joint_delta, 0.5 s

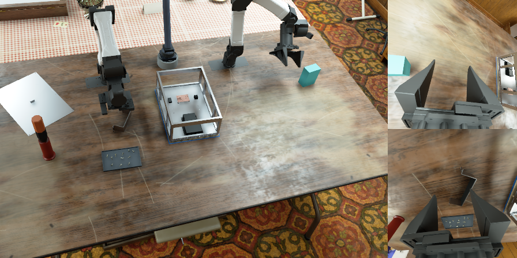R joints 0 2 111 67 90 0, 294 -300 844, -1 0 -100, 0 100 0, 75. L joints -75 -8 126 58 38 116, 280 506 914, 77 -17 -62, 2 -96 29, 74. Camera 1401 -410 2071, -58 25 -78, 29 95 9

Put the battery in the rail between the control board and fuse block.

L403575445362501497499
